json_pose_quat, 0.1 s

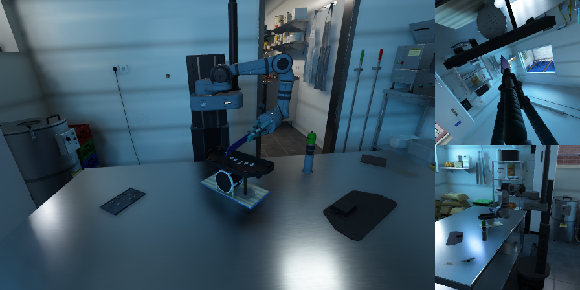R 453 166 201, 69 -71 -17, 62 69 -36, 7. Base. Camera 1293 7 512, -93 3 -37, 5 100 -5
{"arm": {"position": [0.453, 0.166, 0.201], "rotation": [0.535, 0.161, 0.748, -0.358], "gripper": 0.007}, "base": [0.000, 0.000, 0.000]}

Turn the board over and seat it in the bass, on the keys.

{"arm": {"rotation": [0.587, 0.268, 0.714, -0.273], "gripper": 0.001}}
